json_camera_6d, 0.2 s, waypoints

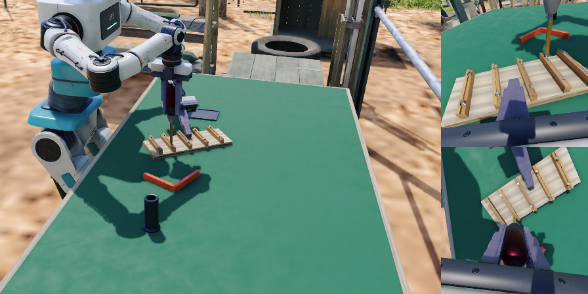R -168 -128 1633, -5 88 48, 97 16 -18, 33. L -121 -50 1793, 28 81 -52, -94 11 -32, 0. Base. Camera 1598, 6 -88 -47
{"right": {"position": [-0.168, -0.128, 1.633], "rotation": [0.237, -0.452, 0.860, 0.970, 0.159, -0.183], "gripper": 0.033}, "left": {"position": [-0.121, -0.050, 1.793], "rotation": [0.199, -0.578, -0.791, -0.940, 0.114, -0.320], "gripper": 0.000}, "base": [0.000, 0.000, 0.000]}

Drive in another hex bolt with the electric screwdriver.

{"right": {"position": [-0.167, -0.126, 1.634], "rotation": [0.237, -0.452, 0.860, 0.970, 0.161, -0.183], "gripper": 0.000}, "left": {"position": [-0.123, -0.042, 1.800], "rotation": [0.213, -0.558, -0.802, -0.939, 0.109, -0.325], "gripper": 0.000}, "base": [0.000, 0.000, 0.000]}
